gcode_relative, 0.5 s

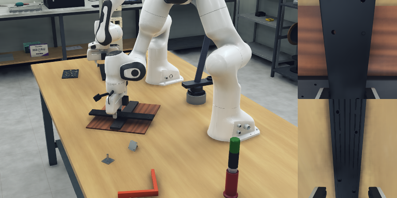R 299 -650 48, 0 0 -100, -98 19 0, 62. L 441 62 44, 0 0 -100, -59 -81 0, 47. Camera 908 1616 789, -34 -86 -39, -93 38 -1

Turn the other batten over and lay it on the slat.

T1 G91 G1 X0.1 Y0.1 Z-0.6
T2 G91 G1 X8.7 Y11.1 Z-1.1 A0.0 B0.0 C0.0 S37.4
